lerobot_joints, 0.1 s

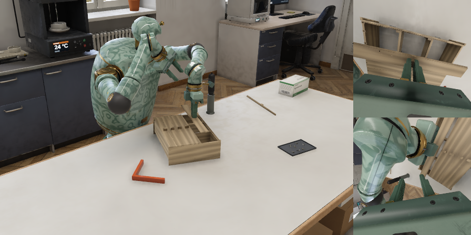R joints 103 44 -37 128 140 -117 -42, 443 -120 326, 35 55 -76, -10 -78 -61, 39. L joints 126 -16 -102 56 147 -104 146, 534 -131 153, 0 -1 -100, 71 -71 0, 7. Torso joints 166. Base. Camera 1240 -1508 834, -46 79 -41, 87 50 0
{"right_j1.pos": 103.0, "right_j2.pos": 44.0, "right_j3.pos": -36.6, "right_j4.pos": 128.1, "right_j5.pos": 139.6, "right_j6.pos": -117.1, "right_j7.pos": -42.4, "right_grip.pos": 36, "left_j1.pos": 125.9, "left_j2.pos": -15.7, "left_j3.pos": -102.4, "left_j4.pos": 56.1, "left_j5.pos": 147.4, "left_j6.pos": -103.7, "left_j7.pos": 146.5, "left_grip.pos": 6, "t1.pos": 166.0, "forward.pos": 0.0, "left.pos": 0.0, "turn_left.pos": 0.0}

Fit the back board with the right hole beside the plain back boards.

{"right_j1.pos": 103.0, "right_j2.pos": 44.0, "right_j3.pos": -36.6, "right_j4.pos": 128.1, "right_j5.pos": 139.6, "right_j6.pos": -117.2, "right_j7.pos": -42.4, "right_grip.pos": 36, "left_j1.pos": 125.6, "left_j2.pos": -15.7, "left_j3.pos": -102.5, "left_j4.pos": 56.1, "left_j5.pos": 147.1, "left_j6.pos": -103.5, "left_j7.pos": 146.4, "left_grip.pos": 0, "t1.pos": 166.0, "forward.pos": 0.0, "left.pos": 0.0, "turn_left.pos": 0.0}
